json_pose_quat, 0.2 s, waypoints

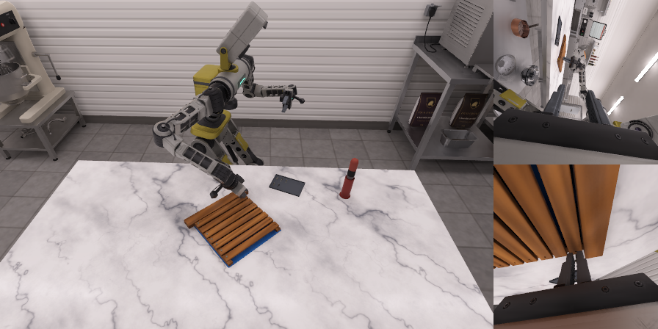R 276 -487 49, 24 41 -88, -87 50 0, 6. L 309 142 140, 0 -100 1, 0 1 100, 40. Base. Camera 585 -1324 987, -25 72 -65, 95 31 -1
{"right": {"position": [0.276, -0.487, 0.049], "rotation": [0.214, -0.484, 0.839, 0.124], "gripper": 0.006}, "left": {"position": [0.309, 0.142, 0.140], "rotation": [0.710, 0.704, -0.001, 0.000], "gripper": 0.040}, "base": [0.000, 0.000, 0.000]}

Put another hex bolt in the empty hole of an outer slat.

{"right": {"position": [0.275, -0.488, 0.044], "gripper": 0.000}, "base": [0.000, 0.000, -0.001]}
